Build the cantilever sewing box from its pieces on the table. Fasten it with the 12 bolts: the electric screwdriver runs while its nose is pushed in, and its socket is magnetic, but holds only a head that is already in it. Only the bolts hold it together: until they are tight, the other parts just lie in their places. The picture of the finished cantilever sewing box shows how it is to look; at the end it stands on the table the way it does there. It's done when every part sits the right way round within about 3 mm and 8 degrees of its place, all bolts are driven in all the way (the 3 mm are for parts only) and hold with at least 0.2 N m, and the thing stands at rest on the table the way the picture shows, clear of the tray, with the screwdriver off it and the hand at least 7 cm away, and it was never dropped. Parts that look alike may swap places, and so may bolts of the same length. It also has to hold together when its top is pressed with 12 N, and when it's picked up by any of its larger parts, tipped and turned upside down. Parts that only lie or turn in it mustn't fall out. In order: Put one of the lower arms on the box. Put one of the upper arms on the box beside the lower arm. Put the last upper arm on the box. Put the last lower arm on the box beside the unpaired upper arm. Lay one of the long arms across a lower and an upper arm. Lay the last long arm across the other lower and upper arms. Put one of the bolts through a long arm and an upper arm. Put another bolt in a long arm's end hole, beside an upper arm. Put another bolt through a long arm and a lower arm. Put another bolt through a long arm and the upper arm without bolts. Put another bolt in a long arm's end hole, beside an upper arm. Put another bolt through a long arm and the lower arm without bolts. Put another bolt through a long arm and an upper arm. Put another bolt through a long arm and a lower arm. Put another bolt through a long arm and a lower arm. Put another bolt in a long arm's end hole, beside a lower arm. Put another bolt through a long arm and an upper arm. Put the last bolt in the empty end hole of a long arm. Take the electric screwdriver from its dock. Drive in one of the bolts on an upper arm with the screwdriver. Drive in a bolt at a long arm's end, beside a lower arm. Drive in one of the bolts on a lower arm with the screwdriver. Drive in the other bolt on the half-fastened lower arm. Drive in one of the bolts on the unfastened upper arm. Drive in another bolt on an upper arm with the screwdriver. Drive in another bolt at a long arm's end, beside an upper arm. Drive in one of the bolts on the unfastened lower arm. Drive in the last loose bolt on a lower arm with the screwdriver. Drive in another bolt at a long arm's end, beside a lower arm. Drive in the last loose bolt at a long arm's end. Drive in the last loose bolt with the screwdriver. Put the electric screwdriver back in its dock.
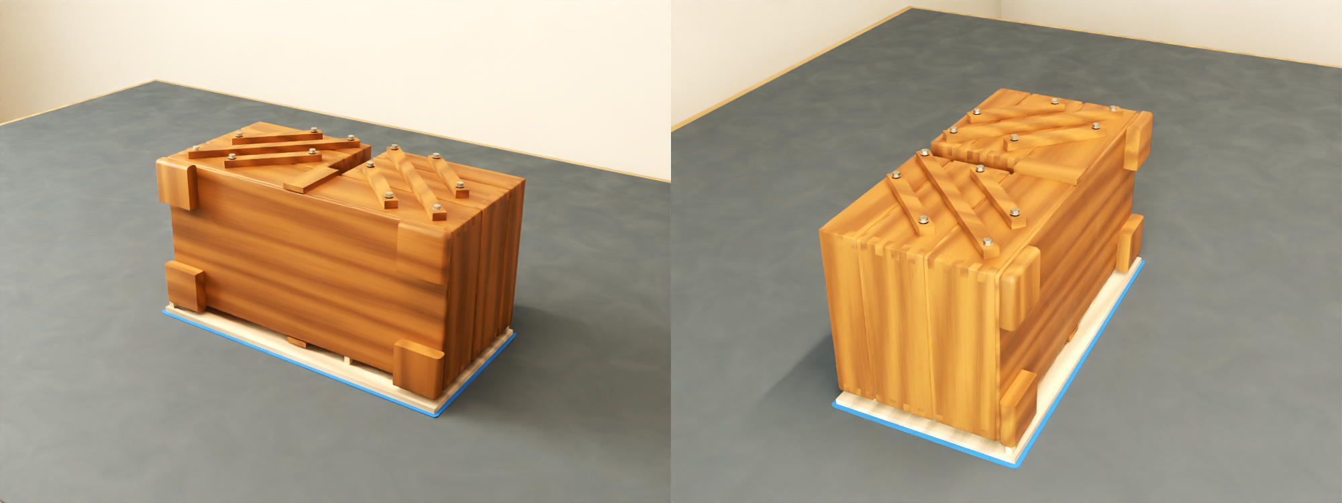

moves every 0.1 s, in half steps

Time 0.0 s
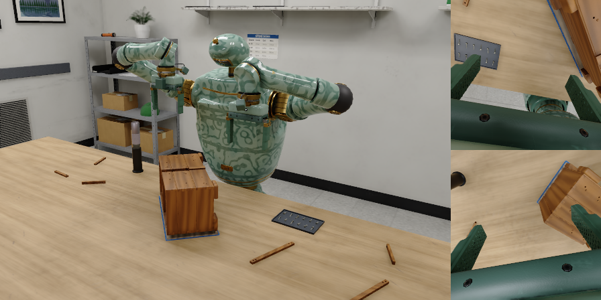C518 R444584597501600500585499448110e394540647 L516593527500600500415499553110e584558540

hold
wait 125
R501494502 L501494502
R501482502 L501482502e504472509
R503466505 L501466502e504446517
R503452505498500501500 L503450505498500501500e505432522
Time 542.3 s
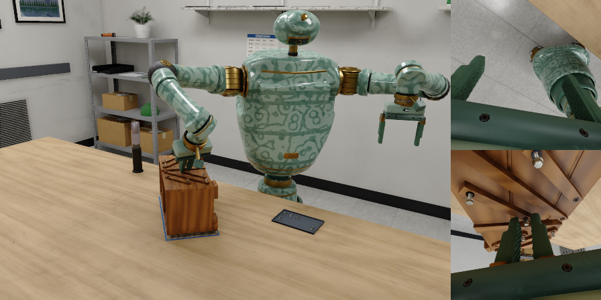C518 R468615532473582550413501451014e447546562 L639595544500600501402500518100e687557595

R524456477491504504503
R544450461481508510503
R562450449472510512497
R571454443468514515494
R577460444461516515500
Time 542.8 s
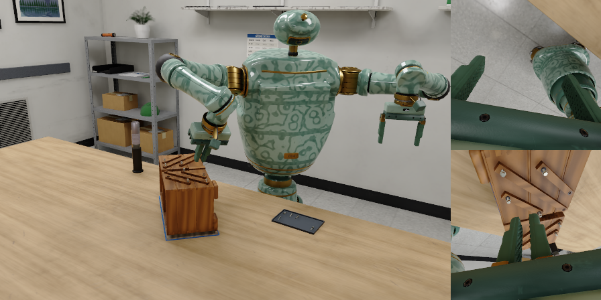C518 R482602520469589534409483461011e454539557 L639595544500600501402500518100e687557595

R582468450457516516500
R585488463455518516500
R585514479453520515504e533522473
R578542500454520512500
R568562518457518506500
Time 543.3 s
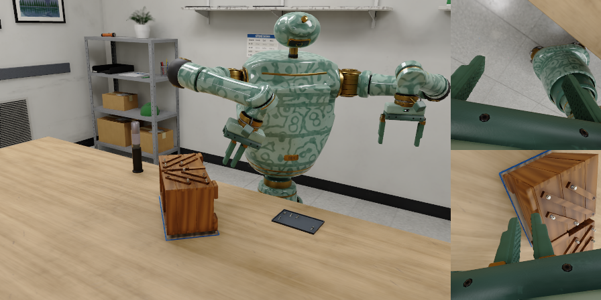C518 R504606514459591503409460490015e464542550 L639595544500600501402499518100e688557595

R561566527459514500500
R560570531459514498503
R565570530460516496500
R567570529460516495500e550536479
R565568530460514495500e565518479
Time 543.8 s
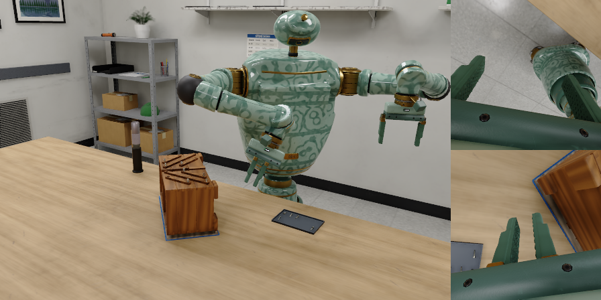C518 R521624521459588475409463517018e472554544 L639595544500600501402499518100e687557595

R561564535460512495500e578508476
R559568535461514493500e593512473
R561566529461514493503e612512478
R563562530460514495500e628516488
R564558534460514495503e640522501
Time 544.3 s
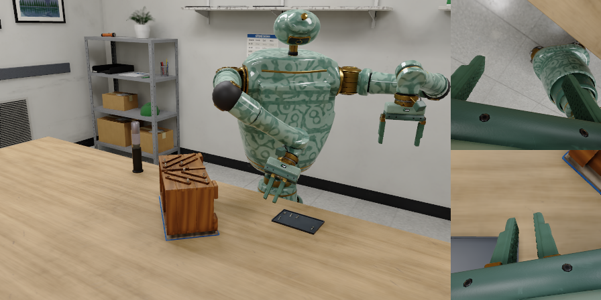C518 R538642530458575450411477540022e500557539 L639595544500600501402500518100e687556595

R556556532466512494500e625530511
R543552525473510493500e603534517
R525542514482506496500
R511532507
R501518502
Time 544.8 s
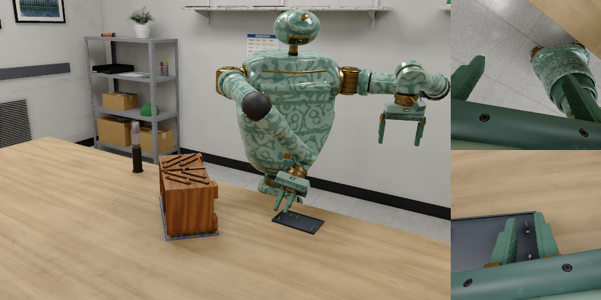C518 R546654534457567440413488548022e523565542 L639595544500600501402500518100e687556595

hold
hold
hold
hold
hold
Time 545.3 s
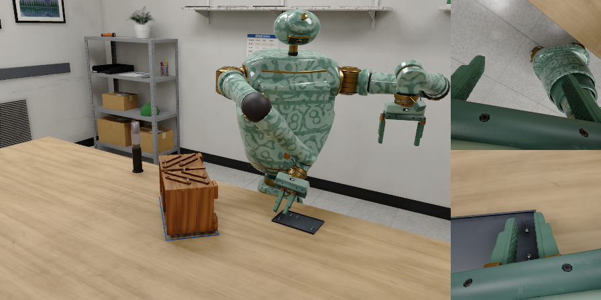C518 R546654534457567440413487548022e523566542 L639595544500600501402499518100e687556595

hold
hold
hold
hold
hold
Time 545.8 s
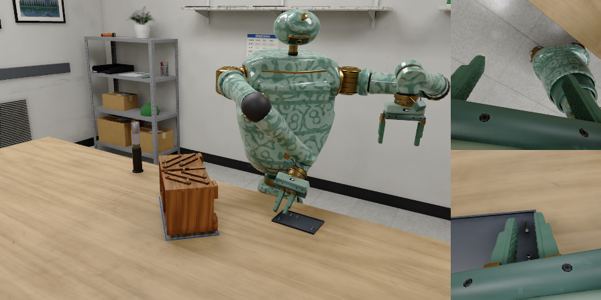C518 R546654534457567440413487548022e523566542 L639595544500600501402499518100e687556595

hold
hold
hold
hold
hold
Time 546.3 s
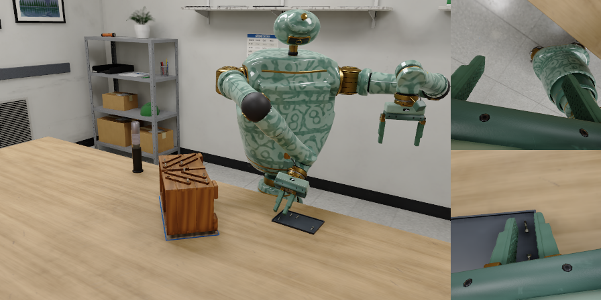C518 R546654534457567440413487548022e523566542 L639595544500600501402499518100e687556595

hold
hold
hold
hold
hold
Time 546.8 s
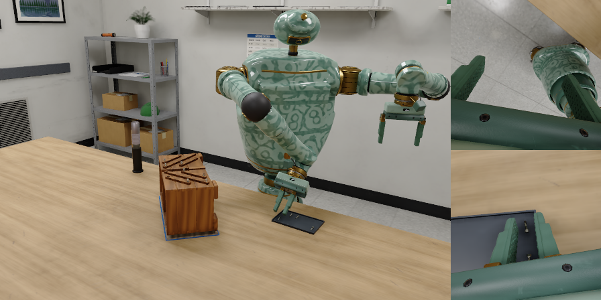C518 R546654534457567440413487548022e523566542 L639595544500600501402499518100e687556595

hold
R500500500500500500489
R500508500500494500500
R500516498500488500490
R500518498
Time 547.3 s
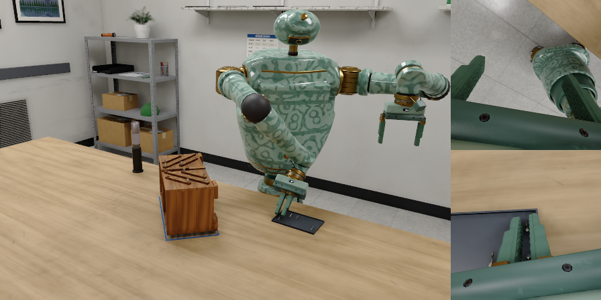C518 R546656534460567438411487544011e523567542 L639595544500600501402499518100e687556595

R500514500500496498500
R500508502
hold
hold
hold
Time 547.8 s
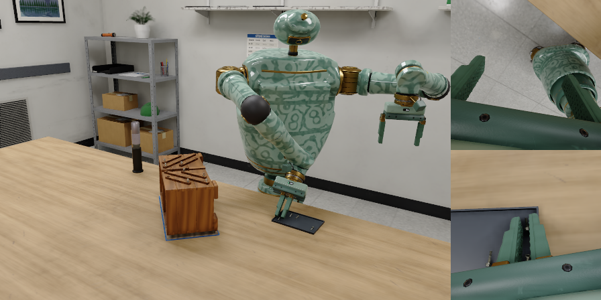C518 R546658534461568438410488543011e522568542 L639595544500600501402499518100e687556595

R500500500500500500490
hold
hold
R502502500
hold
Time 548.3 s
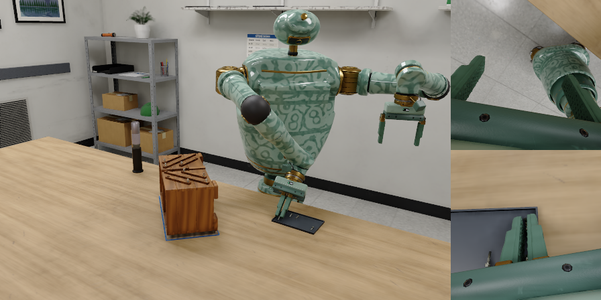C518 R546658534461567438411488543006e522568542 L639595544500600501402499518100e687556595

hold
hold
hold
hold
hold
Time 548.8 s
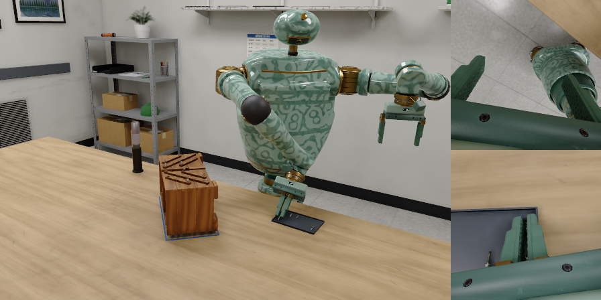C518 R546658534460567437411488543006e523569542 L639595544500600501402500518100e687556595

hold
hold
hold
hold
hold
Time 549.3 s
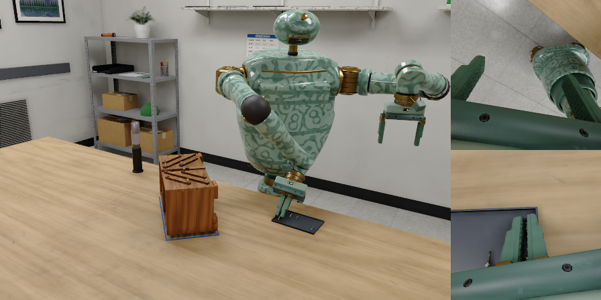C518 R546658534460567437411488543006e523569542 L639595544500600501402500518100e687556595

hold
R502488499
R500470498502500500500
R484448496512496503500
R465432494526492504500
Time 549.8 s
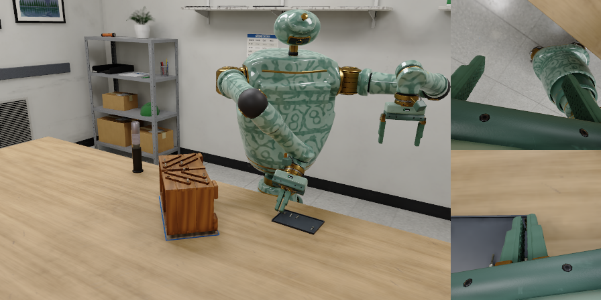C518 R544650533462571441410484540006e520563541 L639595544499600501402499518100e687556595

R451424490535490506500
R443422488539488507500e398414496
R441418488541488508500
R439416487543488508500
R439416489543486508500
